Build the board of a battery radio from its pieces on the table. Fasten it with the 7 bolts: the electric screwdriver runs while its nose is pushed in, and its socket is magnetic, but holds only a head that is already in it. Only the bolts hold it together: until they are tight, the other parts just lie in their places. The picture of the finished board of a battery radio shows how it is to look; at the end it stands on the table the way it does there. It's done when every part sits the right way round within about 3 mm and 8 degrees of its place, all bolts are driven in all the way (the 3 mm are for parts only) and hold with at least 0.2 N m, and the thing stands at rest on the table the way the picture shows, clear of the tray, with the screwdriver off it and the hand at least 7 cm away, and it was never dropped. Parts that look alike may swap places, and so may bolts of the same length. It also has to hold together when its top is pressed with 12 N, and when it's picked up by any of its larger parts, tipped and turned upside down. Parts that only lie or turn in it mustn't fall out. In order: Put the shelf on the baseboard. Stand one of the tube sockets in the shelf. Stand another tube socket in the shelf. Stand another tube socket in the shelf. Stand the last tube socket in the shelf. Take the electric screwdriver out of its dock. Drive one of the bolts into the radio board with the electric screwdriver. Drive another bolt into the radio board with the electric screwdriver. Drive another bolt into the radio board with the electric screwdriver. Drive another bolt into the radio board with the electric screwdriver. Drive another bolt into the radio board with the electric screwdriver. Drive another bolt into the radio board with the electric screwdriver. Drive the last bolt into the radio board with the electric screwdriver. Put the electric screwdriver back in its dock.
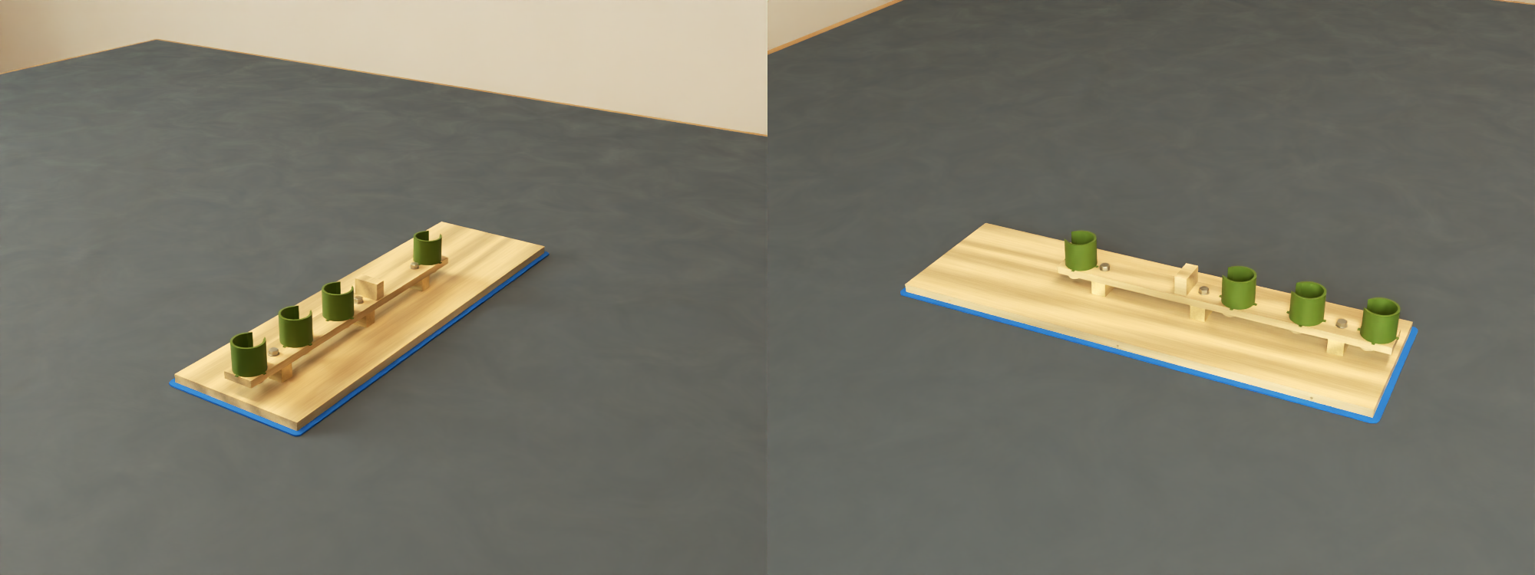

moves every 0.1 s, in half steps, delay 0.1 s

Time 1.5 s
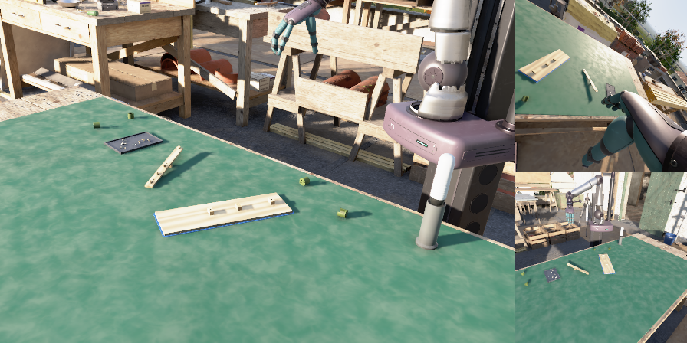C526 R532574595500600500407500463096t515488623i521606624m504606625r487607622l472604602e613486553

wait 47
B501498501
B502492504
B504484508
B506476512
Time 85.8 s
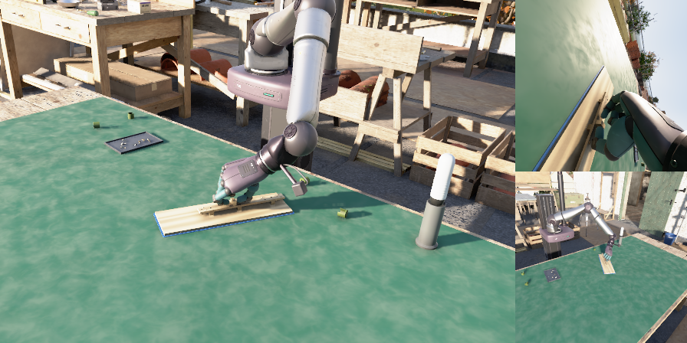C526 R492644498478587544409498458008t517530606i518563607m506544574r490540566l479539560e536540556

R502448504
R499440503
R498442501
R498452501
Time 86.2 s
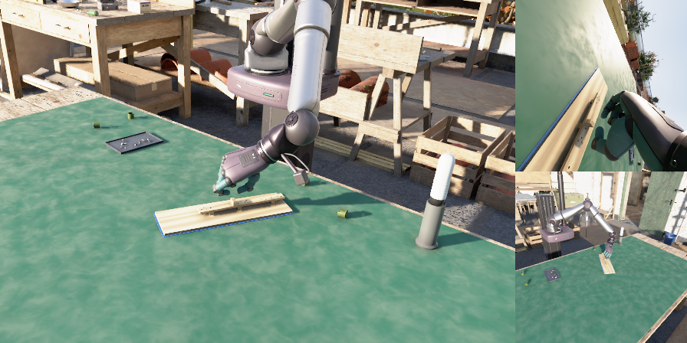C526 R492637498478587544409498458008t517530606i518563607m506544574r490540566l479539560e536535558

hold
hold
hold
R499496503
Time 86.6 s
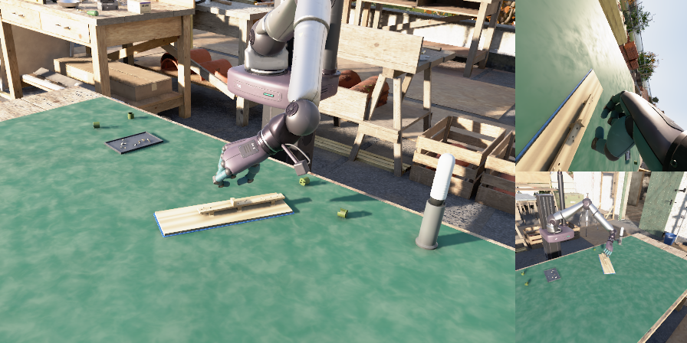C526 R492632498478587544409498458008t517530606i518563607m506544574r490540566l479539560e536532559

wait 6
Rt500499502i499502504
Rt501491510i498512513
Rt501477517i497528517
Rt499465515i499536511
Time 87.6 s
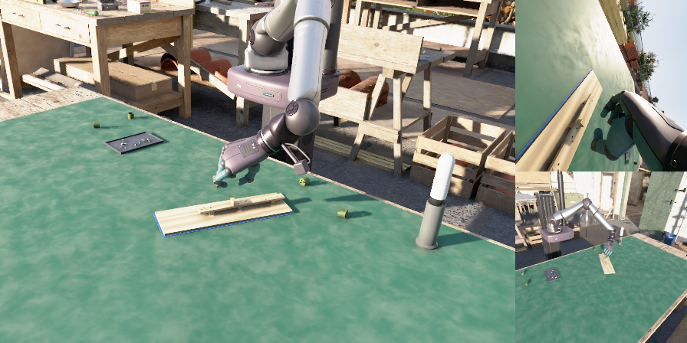C526 R492632498478587544409498458017t518525613i516572617m506544574r490540566l479539560e536532559

Rt498470507i500525504
Rt498481499i501514498
Rt498491498i500504499
hold
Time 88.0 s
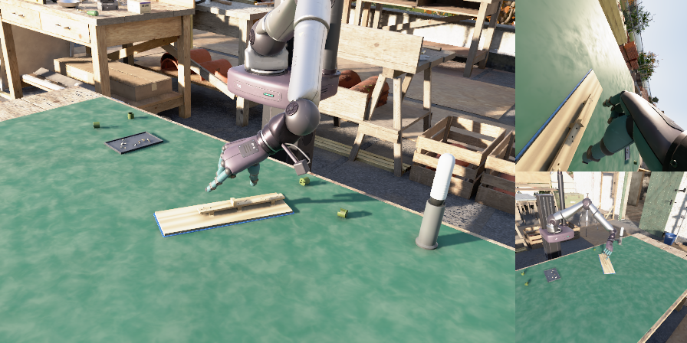C526 R492632498478587544409498458067t516491624i515603625m506544574r490540566l479539560e536532559

hold
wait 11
R503498505t500512502i500494502
R515500515500496500500t500517502i500489502
R530500527500492500500t500515501i500489501
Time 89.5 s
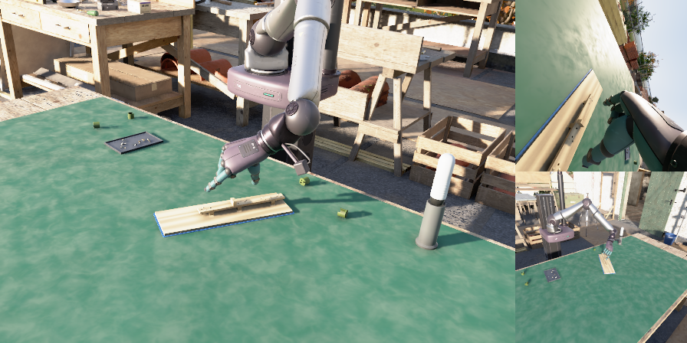C526 R492632498478587544409498458069t515490623i515604624m506544574r490540566l479539560e536532559

R548500541503482501500t500510500i500489500
R561498548503472501500t500510499i500491499
R566498554504462503500t500513500i500489500
R566498554505454502500t500512500i500488500
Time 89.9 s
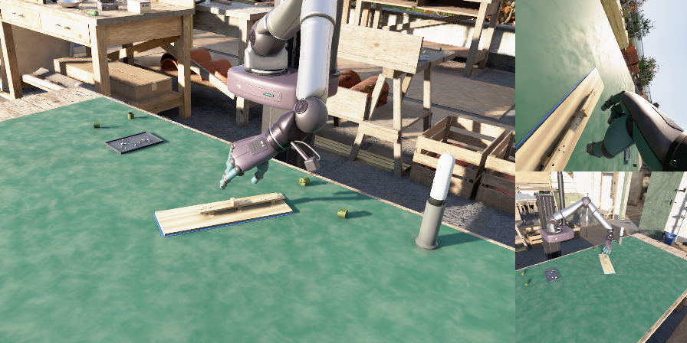C526 R498633503475587543412499452043t515508625i515589625m506544574r490540566l479539560e540528563

R563496553506450503500t500510500i500488500
R558496551506448503500t500498500i500499500
R554496548505448504500t501510498i501489498m500500499r500500499l500500499
R552498545505448504500t502525493i503475493m500500497r500500497l500500497
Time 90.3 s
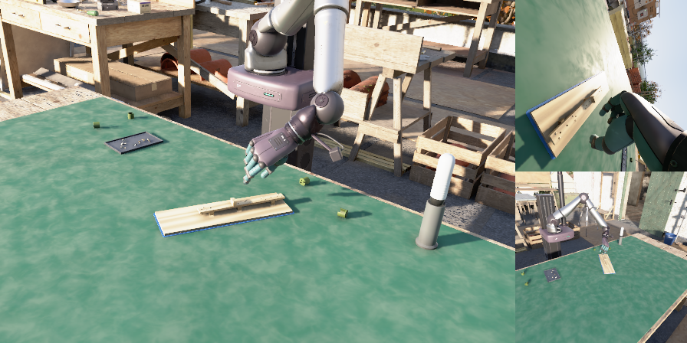C526 R507632510463585538427499432025t515519625i515576625m506544574r490540566l479539560e547521572

R552498543505448506500t504540486i505462486
R548498541505448506500t504533486i505469487m500500497r500500497l501500497
R547498539504450507500t498481505i497519506m500500502r500500502l500500502
R544496538503450505500t499479506m500499503r500500502l500500502
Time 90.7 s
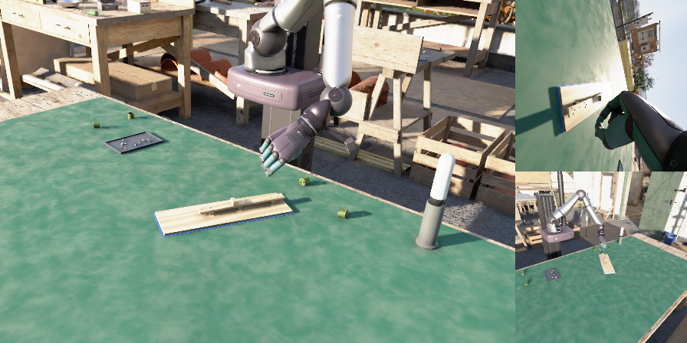C526 R515632516451583528449499414000t516543619i517552619m506544571r490540563l479539556e554517580

R542498537501450506500i498518505r500501503l499500503
R543498539501448506500m500500502r500500502
R541500540502448508500l500500501
R539500541502448508500e541494562
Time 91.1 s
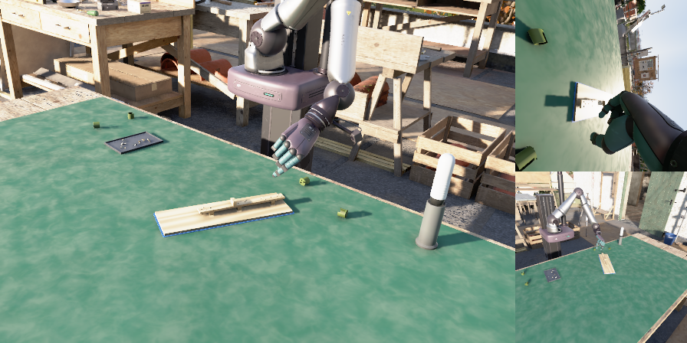C526 R521632521442580515474499404019t515523624i515571625m506543574r490540565l478539559e560514589

R538500539502448508500
R537500537501448506500e530494554
R535500538501448506500e515490542
R535502538501450506500e496482522
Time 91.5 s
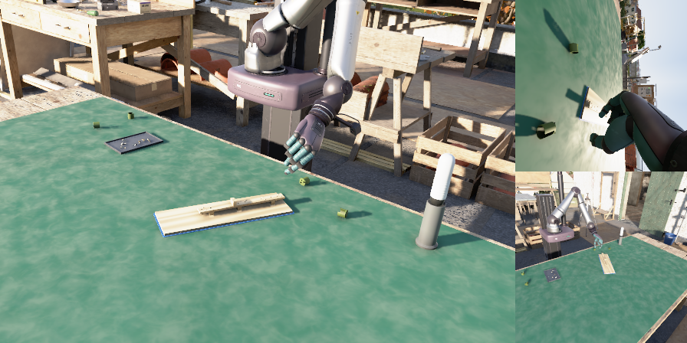C526 R527631526437578498501499400020t515522624i515571625m506543574r490540566l479539560e566513599

R533504537499448507500e480478508
R534504534499448507500
R531506534498448505500
R533506533498448505500
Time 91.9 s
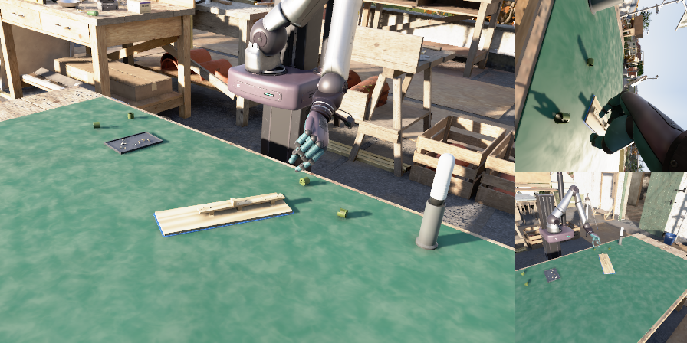C526 R533632531437575481528500404020t515522625i515571625m506543574r490540566l479539560e565511601

R530510532497448506500
R530514532497448506500
R526520529497452504500e501514475
R523526527497460504500
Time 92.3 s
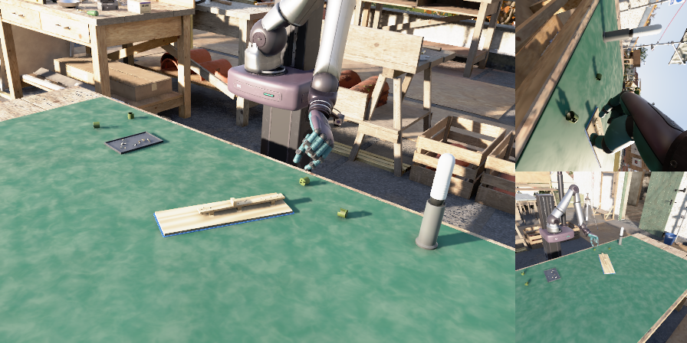C526 R537633535441572463553500415020t515522625i515571625m506543574r490540566l479539560e561509599

R516530519498472501500
R511532512
R504524507500492500500
hold
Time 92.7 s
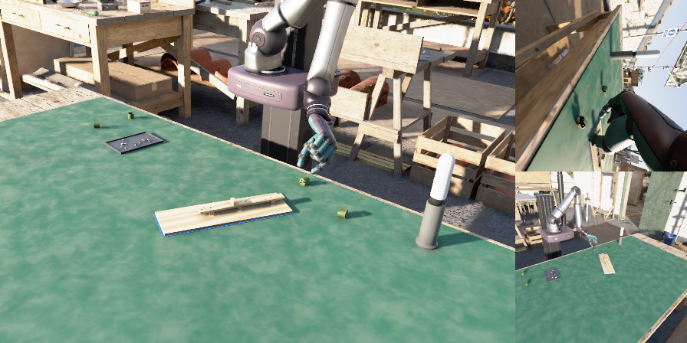C526 R541637537448571453567500426020t515522625i515571625m506543574r490540566l479539560e563513595

hold
hold
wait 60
R498510501500498500500
R496524500499496498500
